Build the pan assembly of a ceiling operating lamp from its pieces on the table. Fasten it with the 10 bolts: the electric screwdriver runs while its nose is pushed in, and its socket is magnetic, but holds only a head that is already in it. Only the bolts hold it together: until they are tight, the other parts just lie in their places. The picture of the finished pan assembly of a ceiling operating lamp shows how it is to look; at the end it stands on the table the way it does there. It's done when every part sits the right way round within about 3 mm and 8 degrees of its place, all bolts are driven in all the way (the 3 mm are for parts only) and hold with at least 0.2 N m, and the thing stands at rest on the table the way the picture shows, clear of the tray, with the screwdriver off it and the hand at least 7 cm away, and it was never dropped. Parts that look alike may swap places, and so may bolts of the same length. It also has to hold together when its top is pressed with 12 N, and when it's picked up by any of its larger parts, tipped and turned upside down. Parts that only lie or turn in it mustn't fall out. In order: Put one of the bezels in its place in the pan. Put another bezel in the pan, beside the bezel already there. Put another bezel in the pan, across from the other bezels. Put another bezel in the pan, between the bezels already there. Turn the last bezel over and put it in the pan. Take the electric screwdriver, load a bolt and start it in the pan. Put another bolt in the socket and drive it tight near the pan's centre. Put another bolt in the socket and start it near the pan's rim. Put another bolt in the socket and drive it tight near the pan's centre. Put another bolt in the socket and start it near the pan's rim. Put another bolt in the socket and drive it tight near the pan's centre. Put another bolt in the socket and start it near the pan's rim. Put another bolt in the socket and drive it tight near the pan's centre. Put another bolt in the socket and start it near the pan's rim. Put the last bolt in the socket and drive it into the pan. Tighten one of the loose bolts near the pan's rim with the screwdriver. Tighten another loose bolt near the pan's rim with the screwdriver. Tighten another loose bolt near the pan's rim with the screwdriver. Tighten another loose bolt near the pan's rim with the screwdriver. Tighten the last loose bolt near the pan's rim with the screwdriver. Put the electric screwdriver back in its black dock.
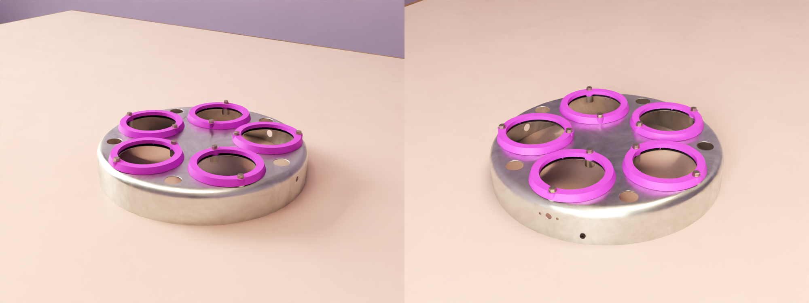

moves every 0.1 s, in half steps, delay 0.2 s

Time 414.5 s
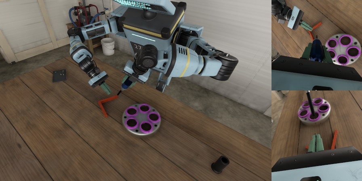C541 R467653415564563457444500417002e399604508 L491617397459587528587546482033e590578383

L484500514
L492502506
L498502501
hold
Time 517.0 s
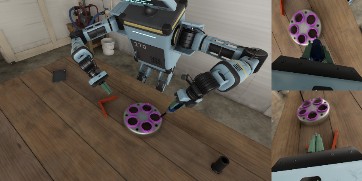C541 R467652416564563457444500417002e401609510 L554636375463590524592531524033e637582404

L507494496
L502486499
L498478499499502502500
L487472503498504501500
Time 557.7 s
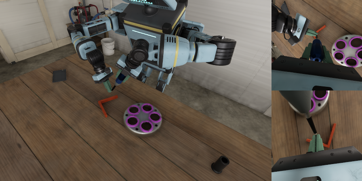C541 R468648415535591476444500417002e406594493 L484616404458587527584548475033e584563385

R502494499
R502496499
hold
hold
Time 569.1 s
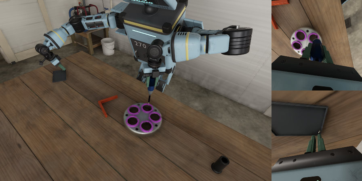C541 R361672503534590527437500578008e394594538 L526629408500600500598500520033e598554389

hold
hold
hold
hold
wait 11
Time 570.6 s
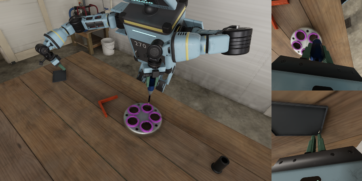C541 R361672503534590527437500578008e394594538 L526629408500600500598500520033e598554389

hold
hold
hold
hold
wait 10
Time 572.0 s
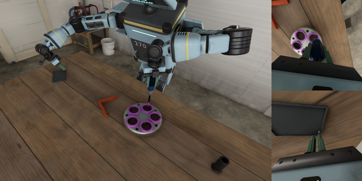C541 R361672503534590527437500578008e394594538 L526629408500600500598500520033e598554389

hold
hold
hold
hold
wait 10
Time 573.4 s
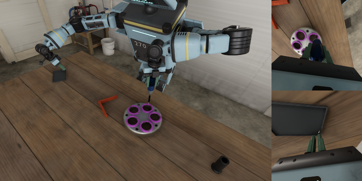C541 R361672503534590527437500578008e394594538 L526629408500600500598500520033e598554389

hold
hold
hold
hold
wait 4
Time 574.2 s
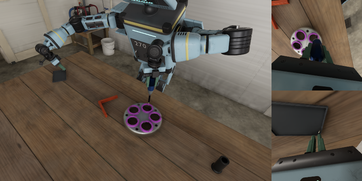C541 R361672503534590527437500578008e394594538 L526629408500600500598500520033e598554389

hold
hold
hold
hold
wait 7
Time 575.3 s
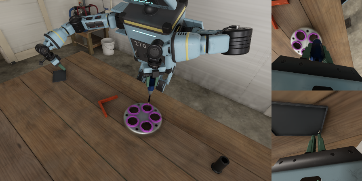C541 R361672503534590527437500578008e394594538 L526629408500600500598500520033e598554389

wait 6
R500500500500502500500
R499500502499512504500 L502500501
R497500503498526508505 L504504501
R496500507496544509500 L503504503
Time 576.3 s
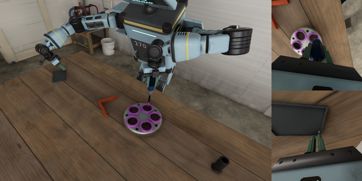C541 R361672503534590527437500578008e394594538 L526629408500600500598500520033e598554389

R494502507493554511500 L501502502
R494500507494548509500 L500504500
R497500503497534505500 L500504500
R498500499497518503500 L500502500
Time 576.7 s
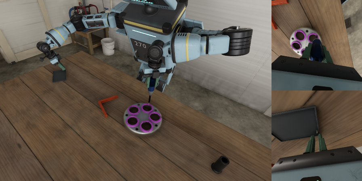C541 R360672504534593514463499593013e394593545 L526630409500600500598500520033e598555389

R498500499499506502500
R499500502500500500503
hold
R500500500500500500495
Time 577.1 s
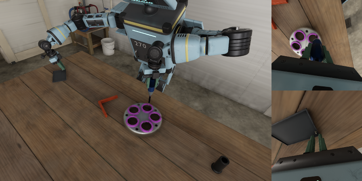C541 R360672505533594507479500598013e395593549 L526631409500600500598500520033e598555389

hold
hold
hold
hold
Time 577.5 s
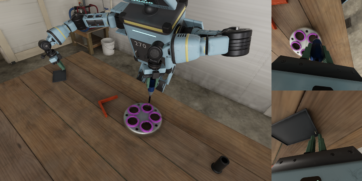C541 R360672505533594507479500598011e395593549 L526631409500600500598500520033e598555389

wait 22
R499504502 L498498501
R499510502500502500500 L495500503
R500514500 L495502503
R501512498 L498502501
R500508500 L500502500
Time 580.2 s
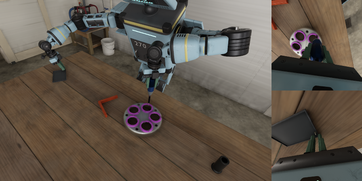C541 R360673505533594507480500598011e395593549 L526631409500600500598500520033e597555389

R500508500 L500506500
R500510500 L500506500
hold
hold
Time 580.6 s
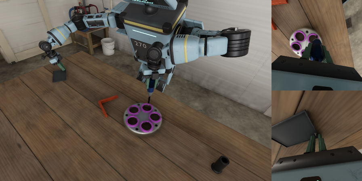C541 R360674505533594507480500598011e395594548 L526632409500600500598500520033e597556388

hold
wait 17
R500508500500500500503 L498502499
R501502498 L498506499
R500500500500500500496 L498508499
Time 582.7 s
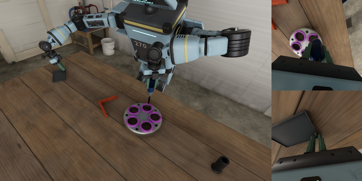C541 R360674505533594507480500598011e395594548 L526633409500600500598500520033e597556388

R500498500 L500508500
R502500501
R502506501 L500506500500500500500
R500510500
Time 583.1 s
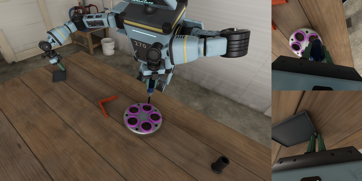C541 R360674505533594507480500598009e395594548 L526633409500600500598500520033e596556388

hold
hold
hold
hold
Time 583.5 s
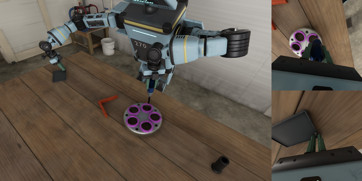C541 R360674505533594507480500598009e395594548 L526633409500600500598500520033e596556388

L500506500
hold
hold
L498506499
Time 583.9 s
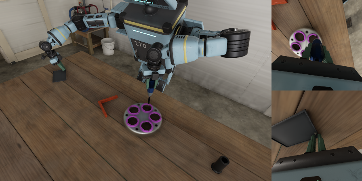C541 R360674505533594507480500598009e395594548 L526633409500600500598500520033e596556388

hold
hold
hold
hold
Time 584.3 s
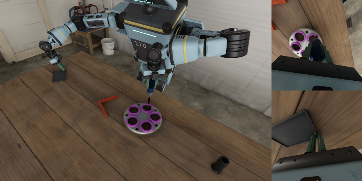C541 R360674505533594507480500598009e395594548 L526634409500600500598500520033e596556388

L498506499
hold
hold
hold
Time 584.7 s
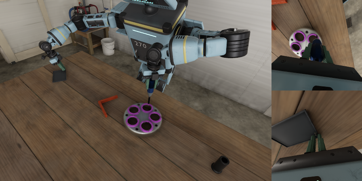C541 R360674505533594507480500598009e395594548 L526634409500600499598500519033e596556388

L501506498
hold
hold
L498506499
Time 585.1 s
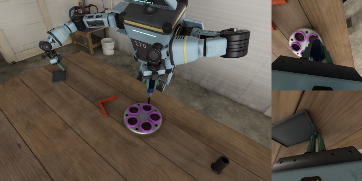C541 R360674505533594507480500598009e395594548 L526634409500600500598500520033e596556388

hold
hold
L500500500
L500496500
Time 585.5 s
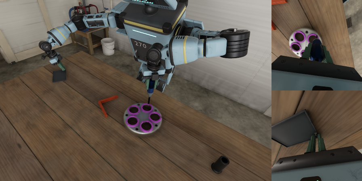C541 R360674505533594507480500598009e395594548 L526634409500600500598500519033e596556388

hold
hold
hold
hold
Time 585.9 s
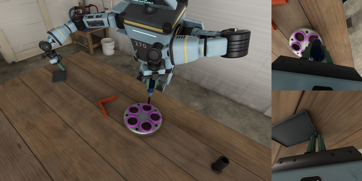C541 R360674505533594507480500598009e395594548 L526633409500600500598500520033e596556388

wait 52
R500508500
R500504500
R498498499501498504500
R496492499503498513500
R494488498506498524500
R492492500511498538500
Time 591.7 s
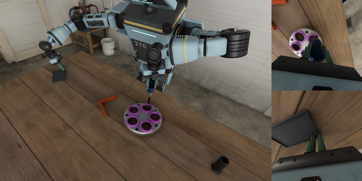C541 R360673505530595508479499598009e395593549 L526633409500600500598500520033e596556388

R490498497511496544500
R491500496509496537500
R494502498506498524500
hold
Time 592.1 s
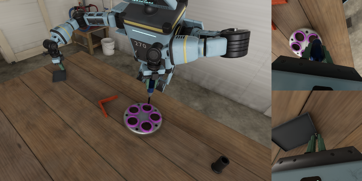C541 R358672504503599515479486597009e396590555 L526633409500600500598500520033e596556388

hold
hold
R500500500500500500500
hold
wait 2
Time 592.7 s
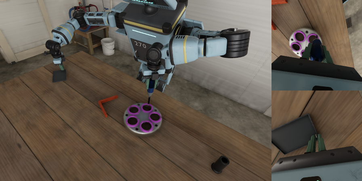C541 R357672504496599517480483596009e396590556 L526633409500600500598500520033e596556388

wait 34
R500502500
R500506500e499494496
R499510502
R500510500
R502510501
R500506500
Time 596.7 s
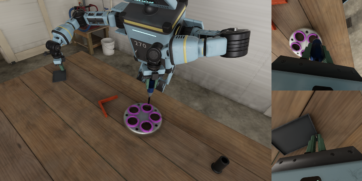C541 R357673504496599517480483596009e396589556 L526633409500600500598500520033e596556388

R500504500
hold
R500502500
hold
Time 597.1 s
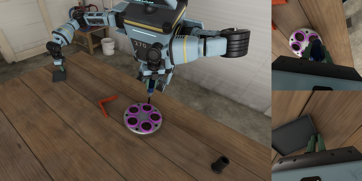C541 R358675504496599517480483596009e396590555 L526633409500600500598500520033e596556388

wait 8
R500502500500500500497
hold
hold
hold
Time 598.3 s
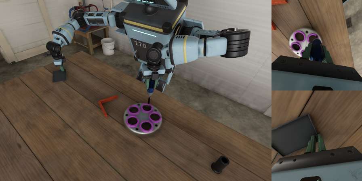C541 R358675504496598517480483596009e396590555 L526633409500600500598500520033e596556388

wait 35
R500500500
R499498498
R497498489
R495496480
R493498471
R492498467
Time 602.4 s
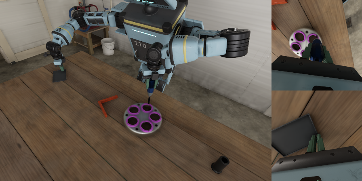C541 R357674503496598517480483596006e395590554 L526633409500600500598500520033e596556388

R494502469
R494502476
R495504486
R498502493
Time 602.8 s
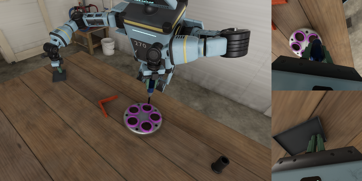C541 R356674497496598517480483596006e394591548 L526633409500600500598500520033e596556388

hold
hold
hold
R500500500500500500504
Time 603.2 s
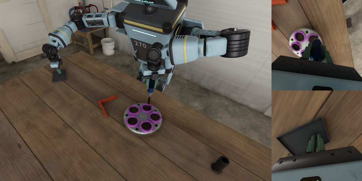C541 R355675495496598517480483596006e394591546 L526633409500600500598500520033e596556388

hold
hold
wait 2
R500496500
R502492501498500499500
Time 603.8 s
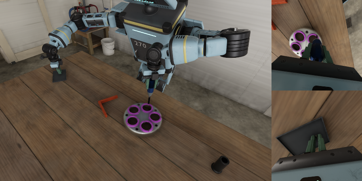C541 R355675495496598517480483596010e394591546 L526633409500600500598500520033e596556388

R506490502488500499500
R508492502480500497500
R509496504479500494500
R508498502481500495500
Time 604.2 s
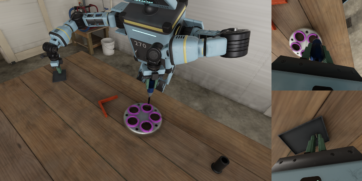C541 R356673495497599511480488597010e394591549 L526633409500600500598500520033e596556388

R506500502488500497500
hold
R501500498
hold
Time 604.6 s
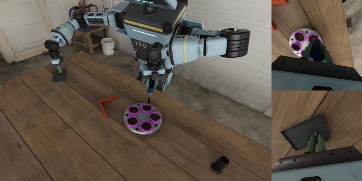C541 R357673496499600500479500598010e396590556 L526633409500600500598500520033e596556388

hold
hold
hold
hold
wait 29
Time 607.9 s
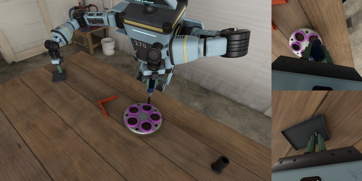C541 R357673495499600500479500598010e396590556 L526633409500600500598500520033e596556388

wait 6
R500504500
R500512500
R501514498
R501512498
